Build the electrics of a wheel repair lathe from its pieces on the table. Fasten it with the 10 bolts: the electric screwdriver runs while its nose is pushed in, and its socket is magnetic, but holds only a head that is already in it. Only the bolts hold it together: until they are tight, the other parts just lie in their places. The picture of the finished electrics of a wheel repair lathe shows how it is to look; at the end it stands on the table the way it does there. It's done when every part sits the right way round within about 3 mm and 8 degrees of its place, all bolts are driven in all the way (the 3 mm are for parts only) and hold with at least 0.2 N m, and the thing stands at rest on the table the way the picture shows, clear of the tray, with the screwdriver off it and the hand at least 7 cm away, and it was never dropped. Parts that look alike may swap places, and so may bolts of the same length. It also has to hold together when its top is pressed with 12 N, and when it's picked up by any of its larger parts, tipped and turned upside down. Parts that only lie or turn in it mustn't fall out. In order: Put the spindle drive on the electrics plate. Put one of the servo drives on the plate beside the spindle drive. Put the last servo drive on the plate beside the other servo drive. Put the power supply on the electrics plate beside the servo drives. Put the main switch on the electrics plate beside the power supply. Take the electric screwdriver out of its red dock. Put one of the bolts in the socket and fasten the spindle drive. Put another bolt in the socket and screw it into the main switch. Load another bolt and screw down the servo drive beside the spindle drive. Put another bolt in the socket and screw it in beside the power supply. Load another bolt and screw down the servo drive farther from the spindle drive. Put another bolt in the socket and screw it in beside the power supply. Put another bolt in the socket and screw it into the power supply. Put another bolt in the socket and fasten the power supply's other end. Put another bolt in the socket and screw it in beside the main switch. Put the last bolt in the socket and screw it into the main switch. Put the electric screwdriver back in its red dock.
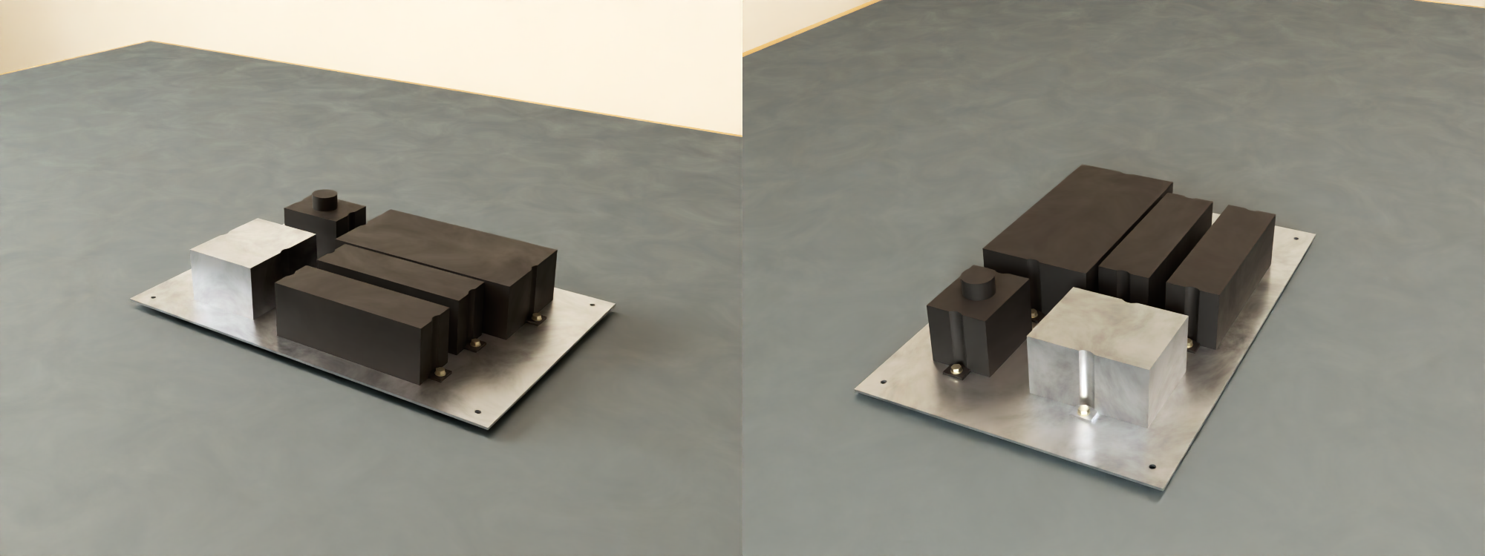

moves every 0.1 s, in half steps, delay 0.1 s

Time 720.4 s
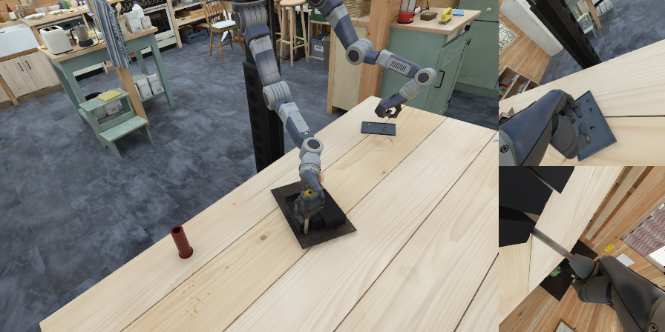C538 R513658391425513435566516426000t536563602i520535571m505534570r491531565l478530562e511627515 L636687550500600499595500468004t518467606i518439608m506457574r490460566l479461559e610622592

R499508509497500498500
R499510509
R499512509497500498500
R499514509497500498500t498503499
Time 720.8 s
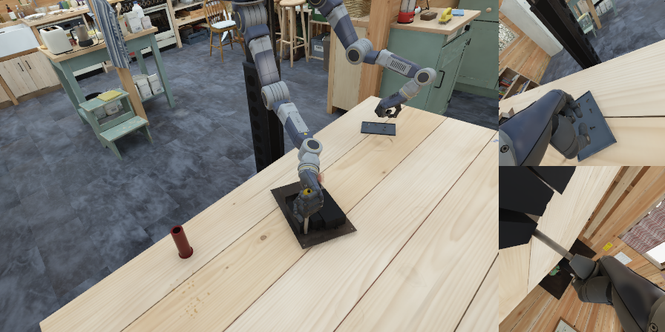C538 R513659392425512435566513426000t536563602i519535571m505534570r491531565l478530562e510627516 L636687550500600499595500468004t518467606i518439608m506457574r490460566l479461559e610622592

R498514511497500498500
Rt498504499i502508484
R500514507
Rm501508487
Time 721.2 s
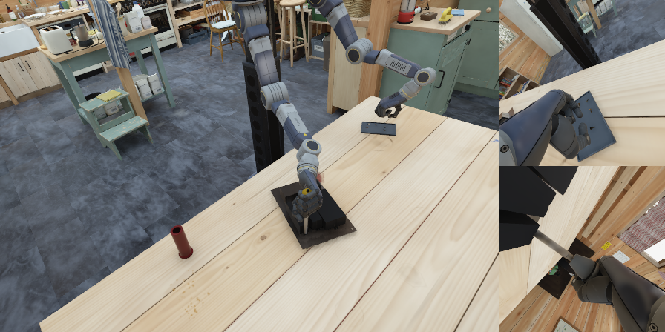C538 R512659393425511435566511426000t536564603i519535571m505534570r491531565l478530562e510628516 L636687550500600499595500468004t518467606i518439608m506457574r490460566l479461559e610622592

Rt497505498
Rt497505497
hold
Rt497506496
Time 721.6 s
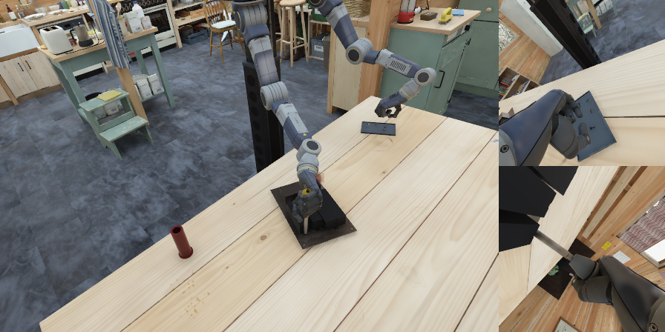C538 R512659392425512434567512426000t535564603i520535571m506534570r491531565l478530562e510628516 L636687550500600499595500468004t518467606i518439608m506457574r490460566l479461559e610622592

hold
hold
Rt497506496m500508487
hold
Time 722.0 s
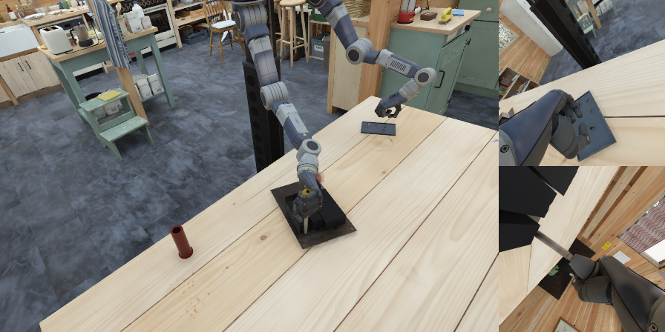C538 R512659392425512434567512426000t535564602i520535571m506534570r491531565l478530562e510628516 L636687550500600499595500468004t518467606i518439608m506457574r490460566l479461559e610622592

hold
hold
Rt497506497
hold
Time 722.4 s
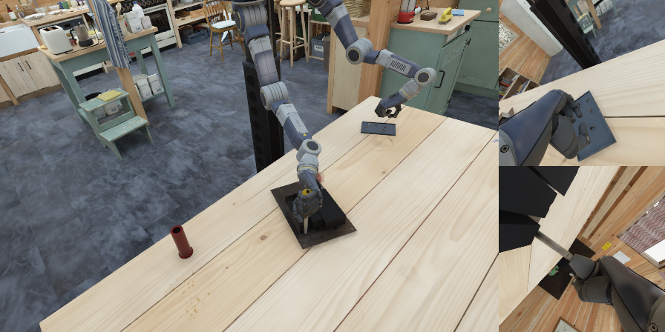C538 R513660392425512434567512426000t535565602i520535571m506534570r491531565l478530562e510628516 L636687550500600499595500468004t518467606i518439608m506457574r490460566l479461559e610622592

Rt496507496
hold
hold
hold
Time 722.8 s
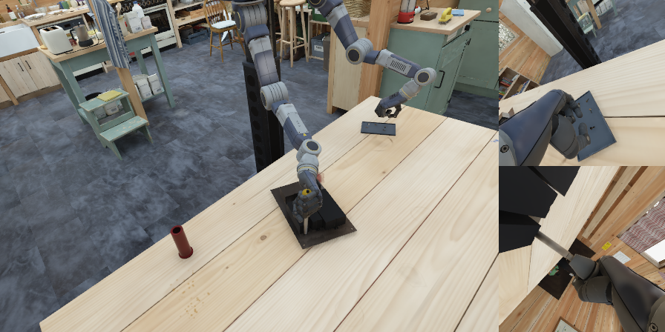C538 R512660392425512434567512426000t534565602i519535571m506534570r491531565l478530562e510628516 L636687550500600499595500468004t518467606i518439608m506457574r490460566l479461559e610622592

Rm499508487
hold
hold
hold
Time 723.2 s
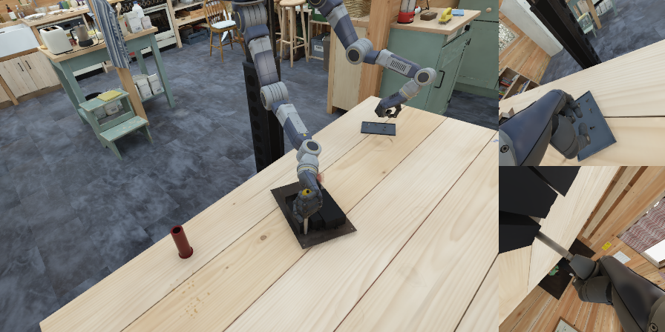C538 R513660392425512434567512426000t534565602i519535571m505534570r491531565l478530562e510628516 L636687550500600499595500468004t518467606i518439608m506457574r490460566l479461559e610622592

Rt497508495
hold
Rm500508487l501510489
hold
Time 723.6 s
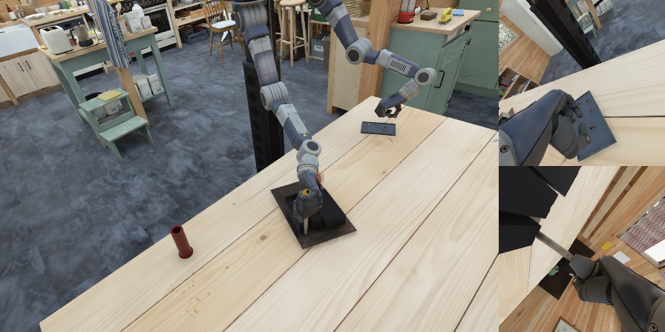C538 R513660393425512434567512426000t534565602i519535571m505534570r491531565l478530562e510628516 L636687550500600499595500468004t518467606i518439608m506457574r490460566l479461559e610622592

Rt498508495
Rr500511491
Ri503508484
hold
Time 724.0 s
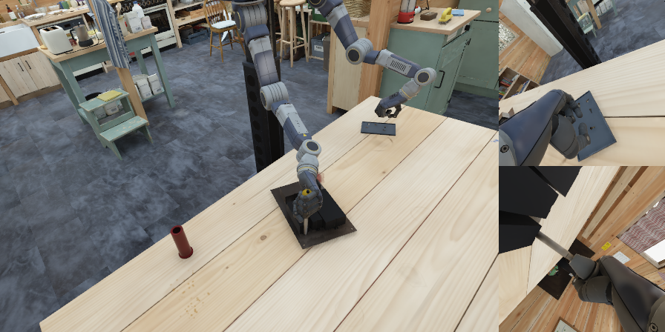C538 R513660393426511434567511426000t535565602i519535571m505534571r491531565l478531562e509628516 L636687550500600499595500468004t518467606i518439608m506457574r490460566l479461559e610622592

Rr499511490l501509488
Rm501508487
hold
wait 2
R501502506t498507495
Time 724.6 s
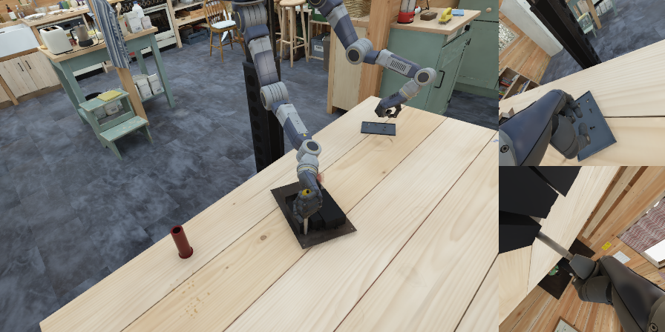C538 R512660393425511434567512426000t535565602i520535571m506534570r491531565l478531562e510628516 L636687550500600499595500468004t518467606i518439608m506457574r490460566l479461559e610622592

R501496506
R501486506m500508487
R501474506t498502499i502508484e512504510
R502456504t499501500
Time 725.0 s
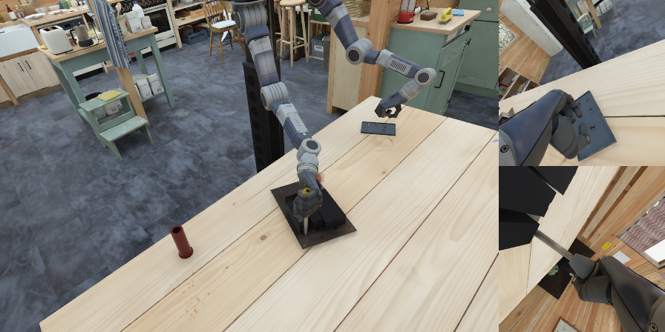C538 R512659393425512435566512426000t536566601i520535571m506534570r491531565l478530561e510628517 L636687550500600499595500468004t518467606i518439608m506457574r490460566l479461559e610622592

R501444506t499500500r498511490
R501446503m499508487
R500452500
R499462497
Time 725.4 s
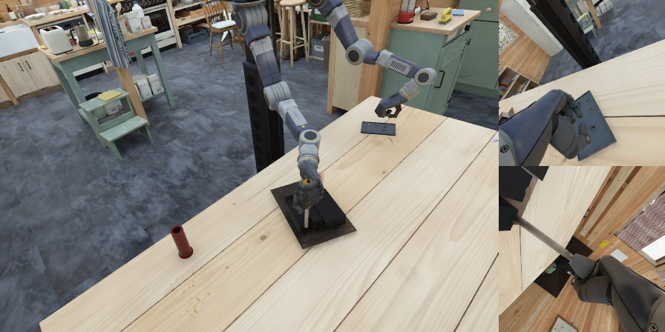C538 R513649393425511435566511426000t536563602i520535571m506534570r491531565l478530561e513629520 L636687550500600499595500468004t518467606i518439608m506457574r490460566l479461559e610622592

R499472497
R500480500
R501484503i501508484l502510488
hold
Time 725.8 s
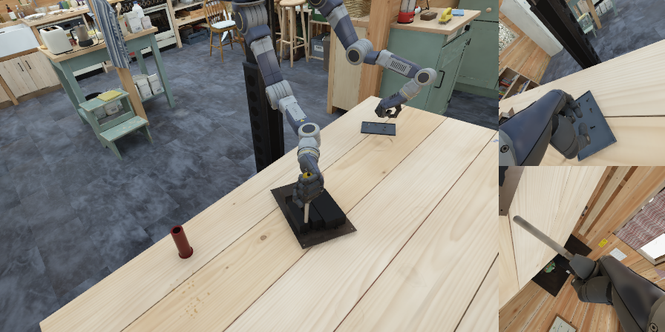C538 R513643392425511435566511426000t536563602i520535571m505534570r491531565l478530561e515629520 L636687549500600499595500468004t518467606i518439608m506457574r490460566l479461559e610622592

R499492502
R501494503t498503499
Rt497503499
Rr499511490
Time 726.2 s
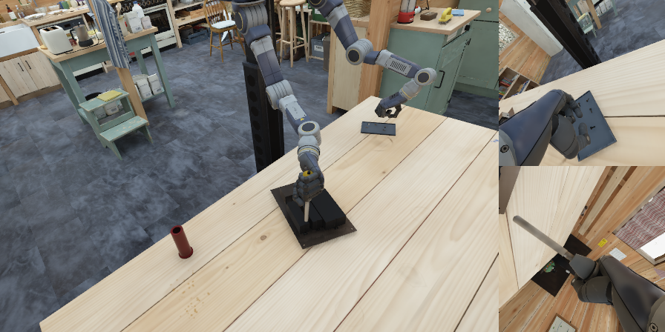C538 R513642392425511435566511426000t536563602i520535571m505534570r491531565l478530562e515629520 L636687550500600499595500468004t518467606i518439608m506457574r490460566l479461559e610622592

Rt497504499
hold
Rt497504498
Rt497505497
hold
Rt499503498
Rt499502499m500508487
Rl501510489
hold
Rt498503498
Rt498504498
hold
Rt498504498
hold
Rt497505497
hold
hold
Rt497505497
Rt497506496i502508484
Rt497505497
Rt499502499
hold
Rt499501500
Rt499502499
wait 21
Ri501508484
hold
Rl501509488
hold
Rt498503499
Rt498504498
Rt497504498
hold
Rt497505498
Rt497505497
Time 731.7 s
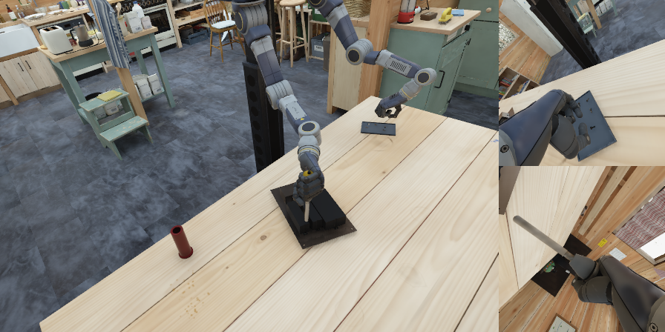C538 R513642392425511435566511426000t535564602i519535571m505534570r491531565l478530561e515629520 L636687550500600499595500468004t518467606i518439608m506457574r490460566l479461559e610622592

hold
hold
Rt497505497
hold
Rt498506497l502510488
hold
hold
Rt497506496
Ri502508484
Rt497507496
Rt497507496
Rt499502499l501510489
Rt500501499
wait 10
L499506502
L501522503
L502536501500502500500
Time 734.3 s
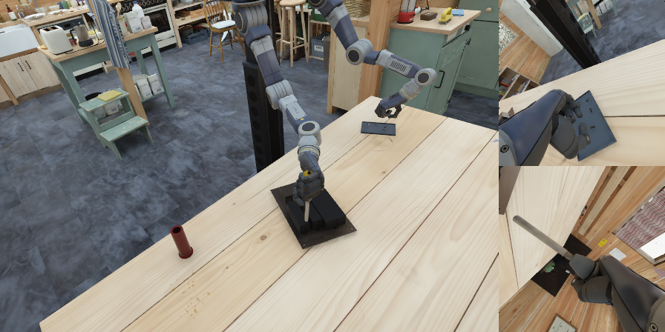C538 R513642392425511435566511426000t536563603i520535571m505534570r491531565l478530562e515629520 L636688550500600499595500468004t518467606i518439608m506457574r490460566l479461559e610622592

L502546501
L502542501
L499530502
L499518502
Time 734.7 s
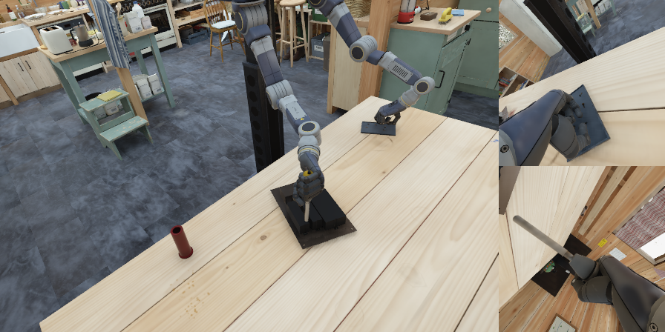C538 R513642392425511435566511426000t536563603i520535571m505534570r491531565l478530562e515629520 L637698549500600500594500467004t518467606i518439608m506457574r490460566l479461559e614616586

R498496503 L499508502
L498502503
hold
hold
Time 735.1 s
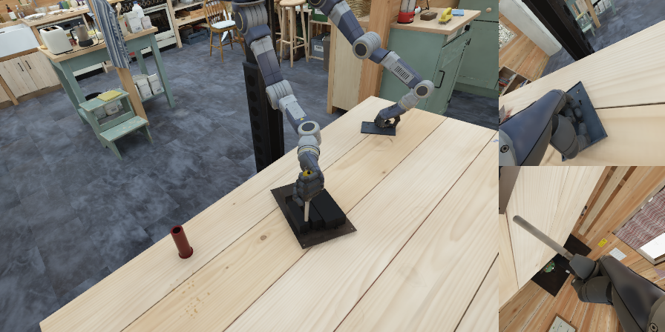C538 R513642392425511435566511426000t536563603i520535571m505534570r491531565l478530562e515629520 L637700549500600500594500467004t518467606i518440607m506457574r490460566l479461559e615613585

hold
Li500500501
hold
Li500501502
hold
Lt500496501i500503501
L499500504i500505500
Lt500496500
Li501505500
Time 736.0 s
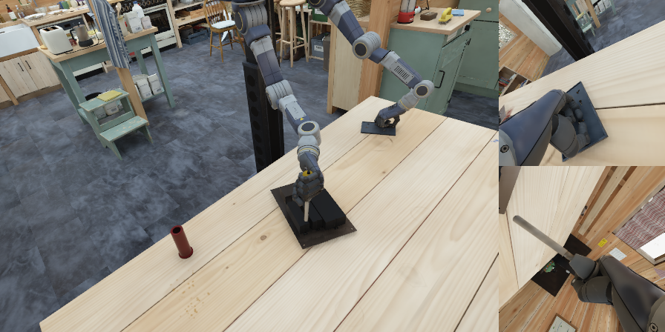C538 R513642392425511435566511426000t536563603i520535571m505534570r491531565l478530562e515629520 L637700549500600500594500467000t518463607i519443608m506456574r490460566l479461559e615613584

L497498505t500498500i501504500
Li501504500
Lt500497500
Lt500500499i499500500
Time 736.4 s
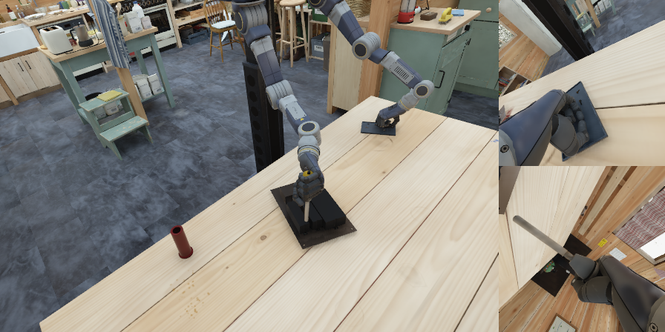C538 R513642392425511435566511426000t536563603i520535571m505534570r491531565l478530562e515629520 L637700549500600500594500467000t518462607i520448607m506456574r490460566l479461559e615614585

Lt500498498i500502499m500500498r500500499l500500499
Lt500498498i500503498m500500497r500500497l501500497
L498500503t500497499m500500497
Lm500500497r500500497
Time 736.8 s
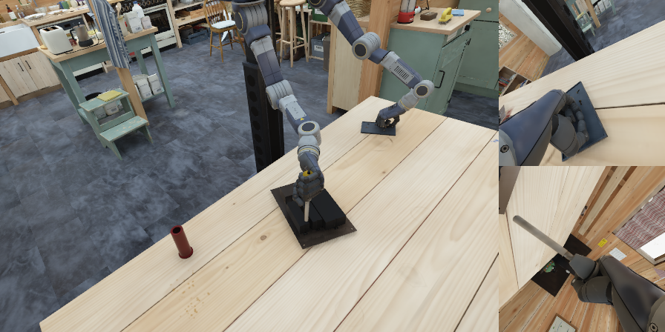C538 R513642392425511435566511426000t536563603i520535571m505534570r491531565l478530562e515629520 L637700549500600500594500467000t518461606i519448607m506456572r490460564l479461557e615614585

Lm500500497r500500497l500500498
Ri501508485 L497498505m500500497l500500498
Lm500500497r500499497l500499498
Lm500500497l500499498
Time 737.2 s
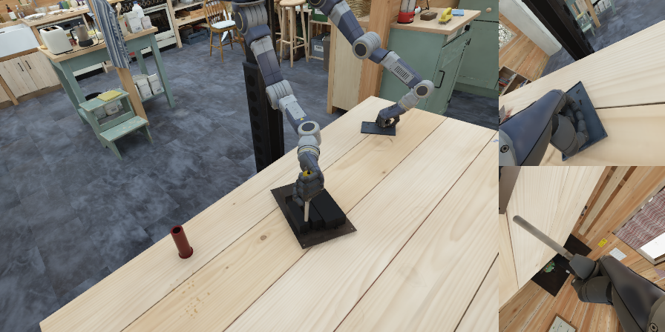C538 R513642392425511435566511426000t536563603i520535571m505534570r491531565l478530562e515629520 L637700549500600500594500467000t518461606i519448607m506456569r490460561l479461555e615614585

Rt498503499 Lt500498499
Lr500499499l500499499
Rt497504498
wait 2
Rt497505497 Li501503498
Lt500497499i501504498
